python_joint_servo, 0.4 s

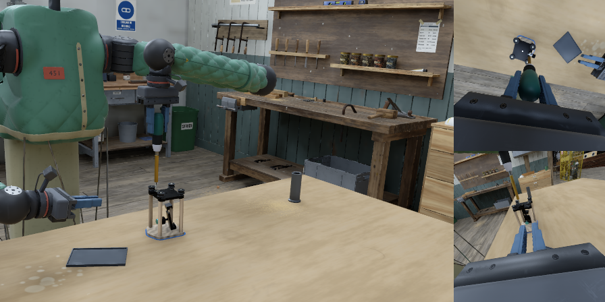R joints 57 60 -85 112 -17 35 -106, 632 -117 917, -1 99 -15, 100 1 0, 12. L joints 81 42 -76 127 89 -100 84, 592 92 1086, -1 -1 -100, 0 -100 1, 34. Torso joints 719. Camera 1699 -584 1344, -74 63 -24, 64 77 5
right.servo_j([0.988, 1.048, -1.488, 1.957, -0.300, 0.614, -1.845])
right.gripper.move(0.012)
left.servo_j([1.418, 0.736, -1.332, 2.211, 1.558, -1.742, 1.462])
left.gripper.move(0.034)
torso.move(0.719)

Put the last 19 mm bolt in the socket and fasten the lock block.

left.servo_j([1.411, 0.738, -1.336, 2.214, 1.550, -1.739, 1.462])
left.gripper.move(0.024)
